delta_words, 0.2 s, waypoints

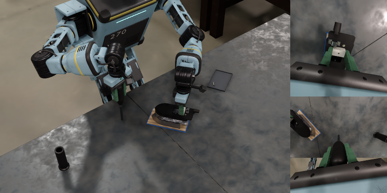R -150 1122 1192, 0 100 0, -66 0 -75, 35. L 118 1313 1288, 0 100 -1, -32 -1 -95, 34. Base. Camera 2164, -3 69 72, 100 4 0

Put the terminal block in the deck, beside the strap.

R up 1 close 35 L down 1 tipaway 0 open 14 B500500500
